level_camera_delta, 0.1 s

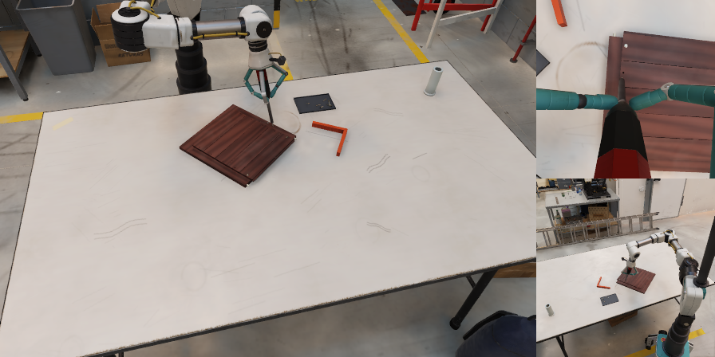R 8 896 1117, 16 97 -17, -87 5 -49, 17, tips 0 -16 166, 10 5 166, -15 9 167. Base. Camera 1783, 1 76 66, 100 -1 0

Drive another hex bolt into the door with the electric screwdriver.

R499498495500500499485t500514492i498499499m513484488 B500500500
